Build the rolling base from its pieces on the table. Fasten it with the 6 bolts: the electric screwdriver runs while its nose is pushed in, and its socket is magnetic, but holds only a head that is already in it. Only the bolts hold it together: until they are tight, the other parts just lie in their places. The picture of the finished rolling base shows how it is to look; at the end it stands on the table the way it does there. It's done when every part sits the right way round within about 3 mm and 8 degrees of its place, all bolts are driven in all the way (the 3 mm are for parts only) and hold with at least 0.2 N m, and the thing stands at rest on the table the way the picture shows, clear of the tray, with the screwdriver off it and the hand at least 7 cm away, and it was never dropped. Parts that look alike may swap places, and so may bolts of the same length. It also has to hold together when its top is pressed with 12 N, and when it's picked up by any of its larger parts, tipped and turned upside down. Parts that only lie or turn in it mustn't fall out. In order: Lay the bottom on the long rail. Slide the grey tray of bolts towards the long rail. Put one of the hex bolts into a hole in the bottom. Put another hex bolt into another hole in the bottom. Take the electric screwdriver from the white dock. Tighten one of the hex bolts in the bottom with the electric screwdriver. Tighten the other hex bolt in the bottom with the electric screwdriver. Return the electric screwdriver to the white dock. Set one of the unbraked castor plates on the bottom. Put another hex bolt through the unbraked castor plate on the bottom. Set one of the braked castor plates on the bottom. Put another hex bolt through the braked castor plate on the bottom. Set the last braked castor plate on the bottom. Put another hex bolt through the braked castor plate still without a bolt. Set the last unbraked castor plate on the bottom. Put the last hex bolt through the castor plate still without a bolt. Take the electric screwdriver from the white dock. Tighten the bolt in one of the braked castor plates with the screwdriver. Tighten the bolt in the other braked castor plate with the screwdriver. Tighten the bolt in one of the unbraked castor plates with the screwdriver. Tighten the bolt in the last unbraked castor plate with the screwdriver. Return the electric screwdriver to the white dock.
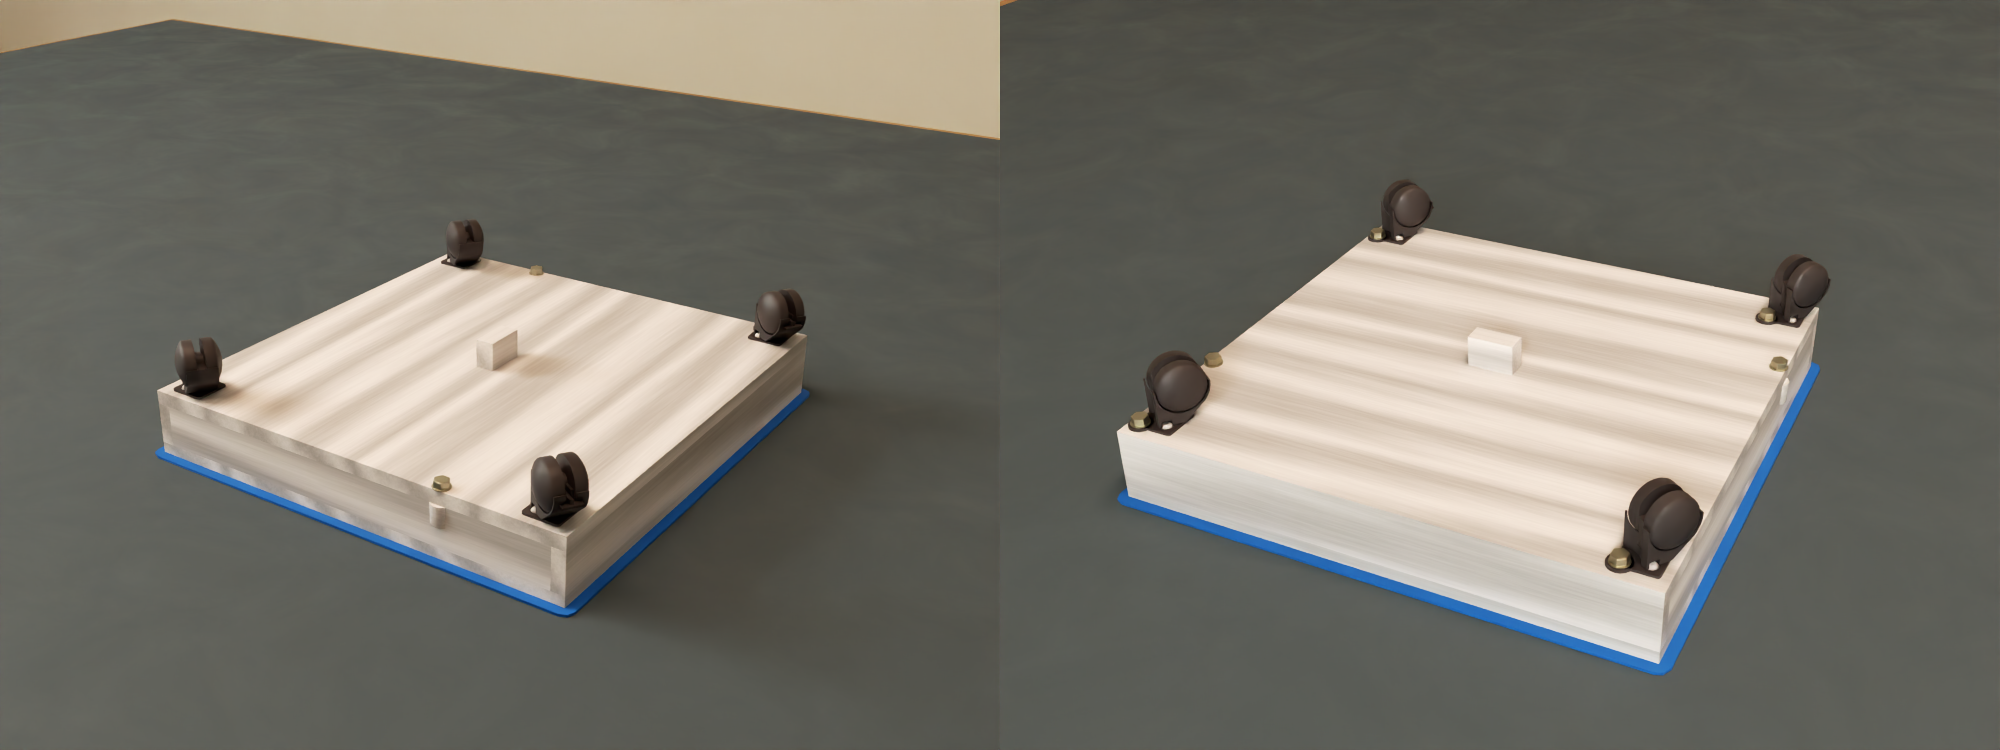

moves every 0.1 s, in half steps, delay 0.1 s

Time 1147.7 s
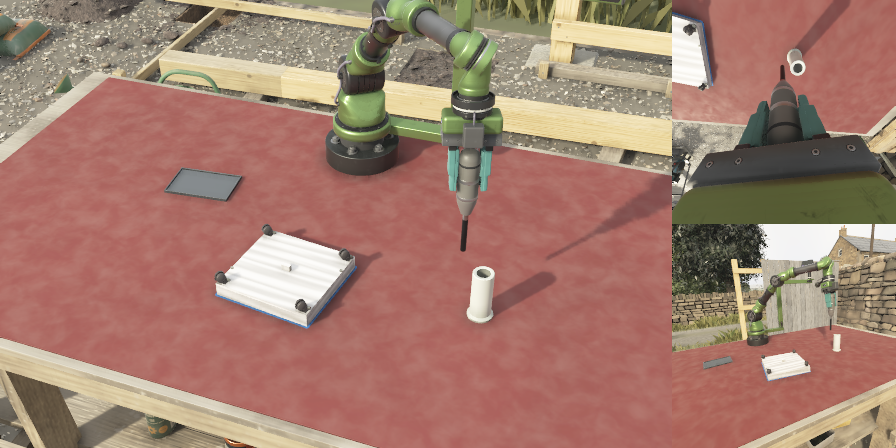C536 R555709557499599484600500499039e530672635

R529518482500488498500
R513518491500494500500
R504508497
hold
R500496500
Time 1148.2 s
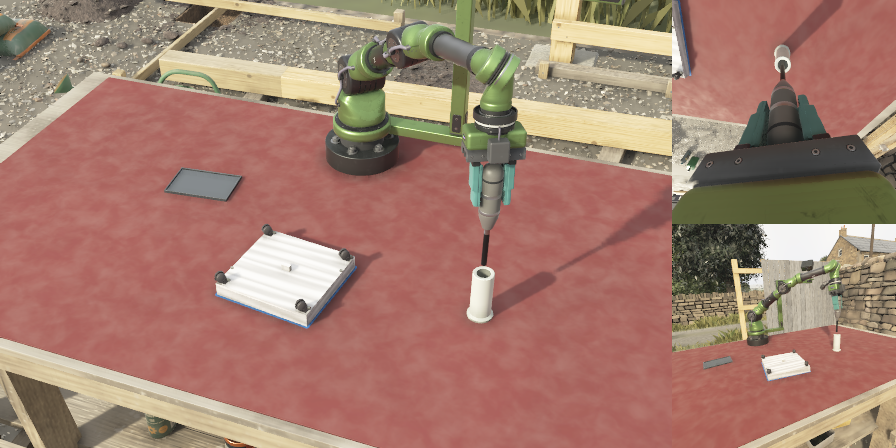C536 R561713554501599484600500506039e533678632

hold
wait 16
R500504500
R500512500
R498524500
R498534500
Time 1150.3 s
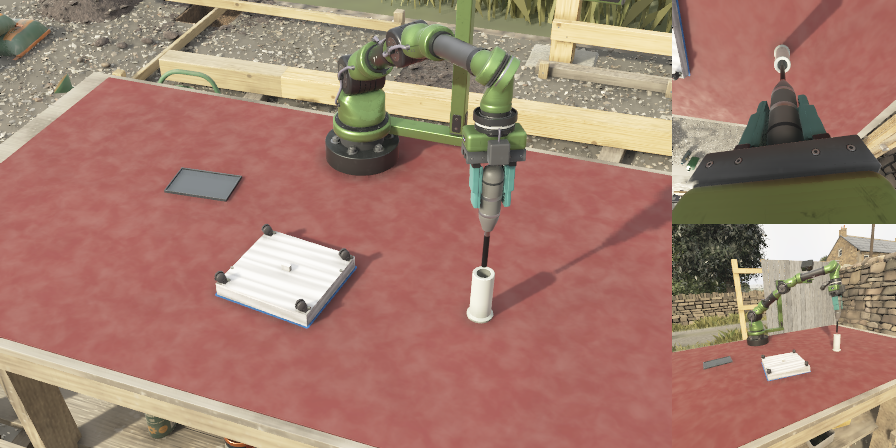C536 R561714554501599484600500506039e532677632

R500544502
R500552502
R500556500
R500554500
R500548502
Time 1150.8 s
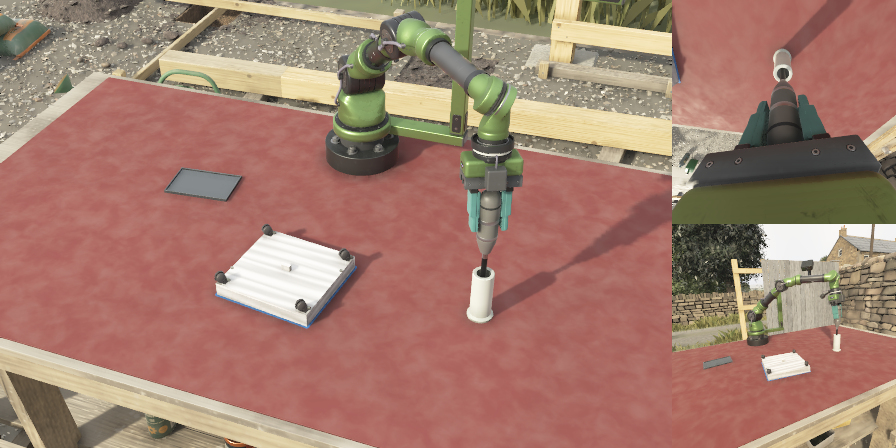C536 R561727554501599484600500506039e530674634

R500542502
R500534500
R500526500
R500516500
R500510500
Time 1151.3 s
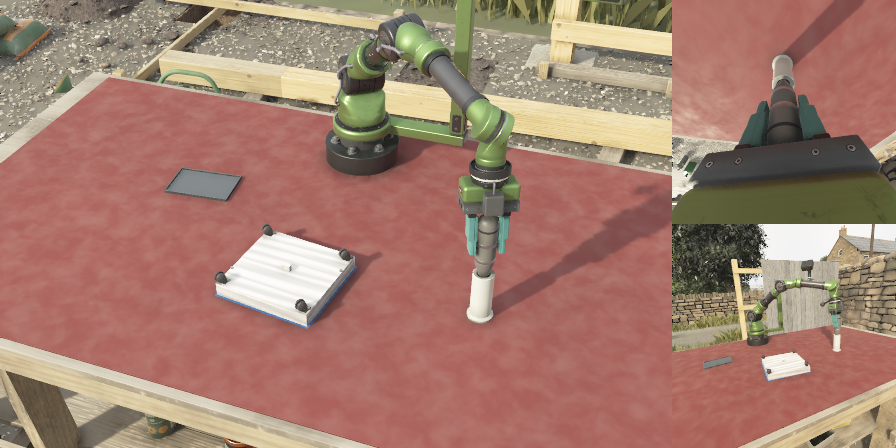C536 R561739554501599484600500506039e529674633

hold
R498500500
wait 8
R498502500500500502521
hold
hold
hold
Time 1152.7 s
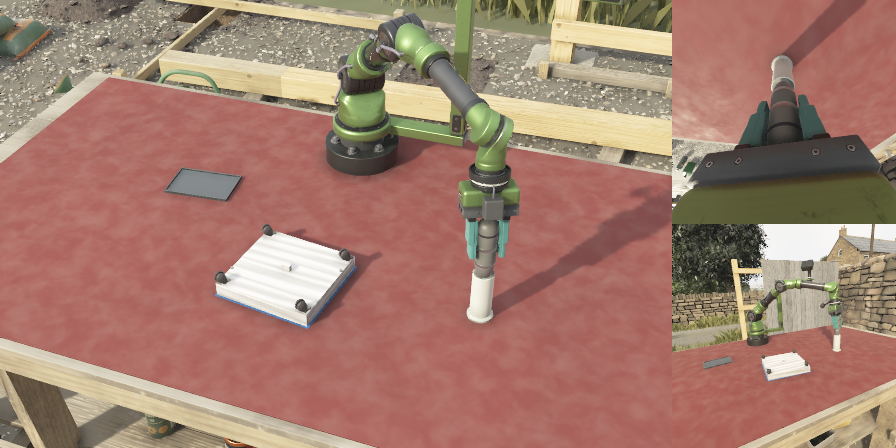C536 R561740554501599484600500506039e529674633

hold
hold
hold
hold
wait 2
R500482500
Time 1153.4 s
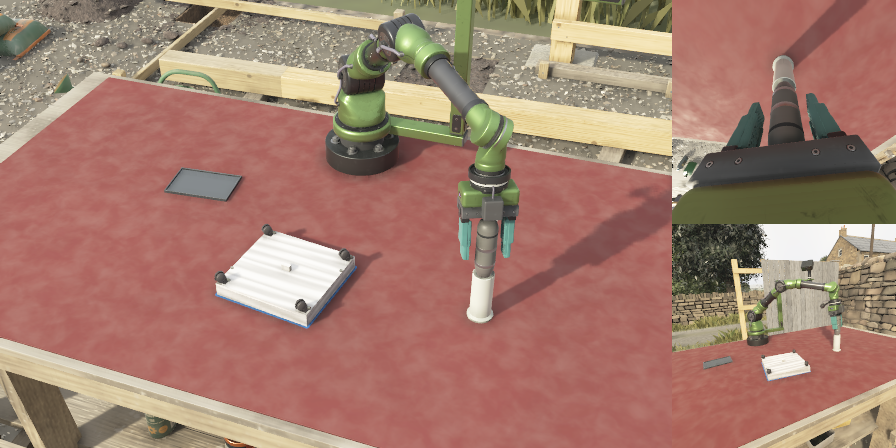C536 R561740554501599484600500506060e529674633

R500448500
R502424502
R502424502
R500432500
R498442500
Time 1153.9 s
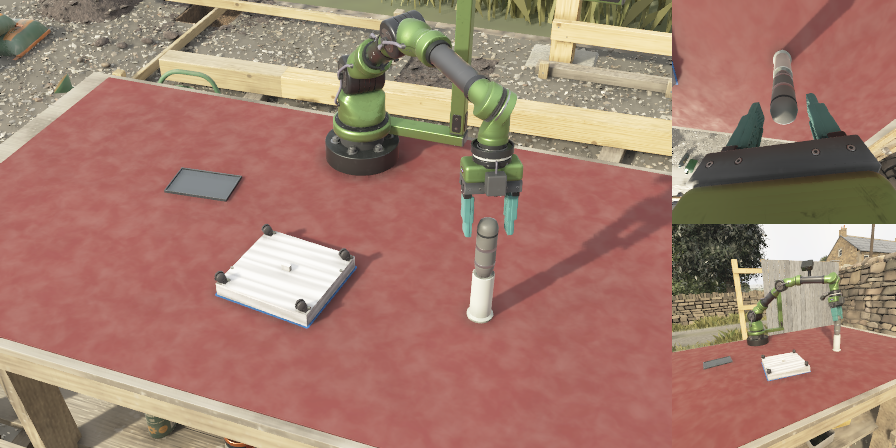C536 R561726554501599484600500506060e530674634

R500450500
R500458500
R500470500
R500486500
hold
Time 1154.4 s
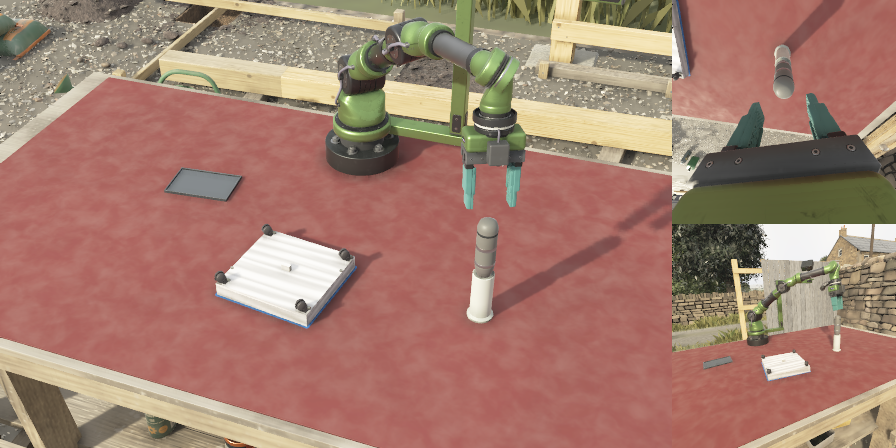C536 R561713554501599484600500506060e532677632

hold
hold
hold
hold
hold
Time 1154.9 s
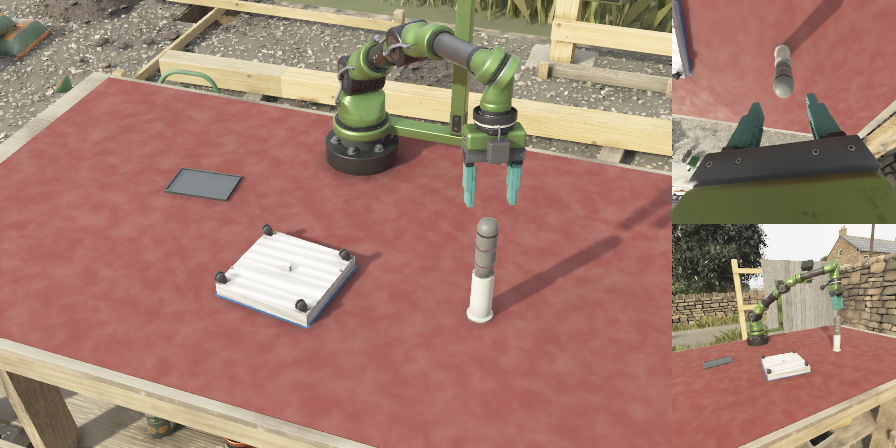C536 R561713554501599484600500506060e533677632

hold
hold
hold
hold
hold
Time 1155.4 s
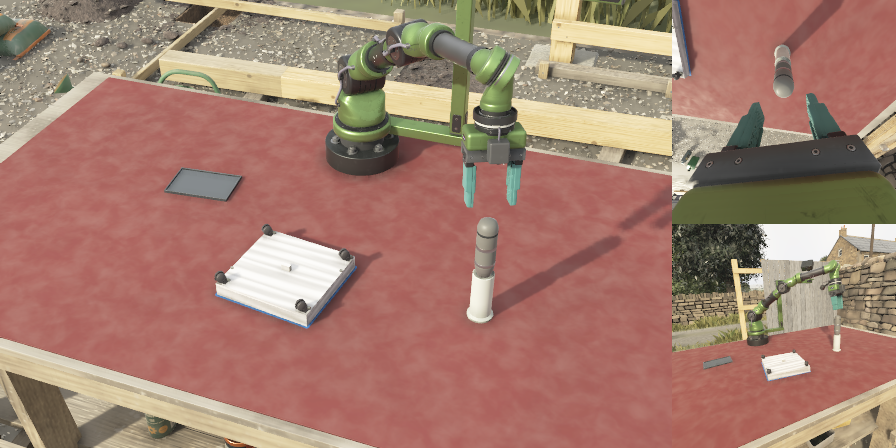C536 R561713554501599484600500506060e533677632

done
